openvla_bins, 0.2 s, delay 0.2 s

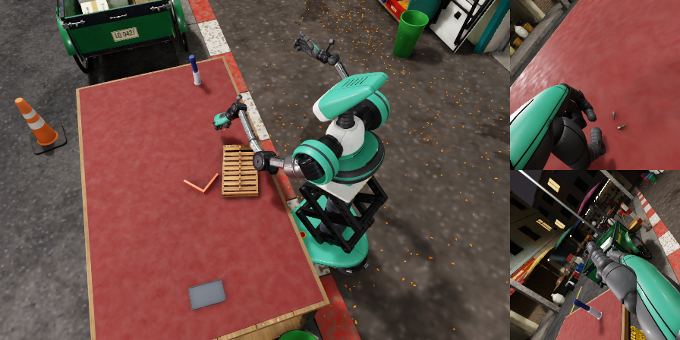R 213 -664 1944, -99 10 -9, -14 -83 53, 0, tips 64 96 80, 23 80 105, 5 84 111, -13 78 105, -32 68 91. L -184 -237 2017, -1 55 83, 99 14 -8, 2, tips 18 -34 106, 18 -60 108, 6 -43 74, -10 -40 66, -21 -39 60. Base. Camera 1579, -2 -56 -83

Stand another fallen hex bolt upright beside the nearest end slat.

128 128 128 128 128 128 0 128 128 128 128 128 128 128 128 128 128 128 128 128 128 128 129 129 137 128 132 134 7 128 128 128 128 128 128 128 128 128 128 128 128 128 128 128 128 128 128
